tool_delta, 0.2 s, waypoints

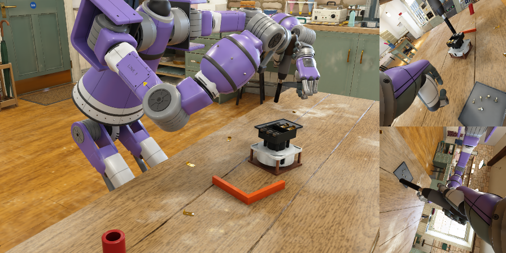R 317 200 1055, 88 42 22, -22 -6 97, 0, tips 65 96 79, 21 36 81, 5 32 72, -11 30 67. L 380 371 1235, 0 100 -2, -5 2 100, 5, tips 17 -32 107, 18 -62 108, 6 -44 74, -10 -40 66. Base. Camera 1254, 0 36 93, 100 0 0

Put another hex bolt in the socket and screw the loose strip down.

R500500500500501500500t499499502i500500499m500501497r500501497 L509504504500500520499t500500500i499500500m500500500r500500500
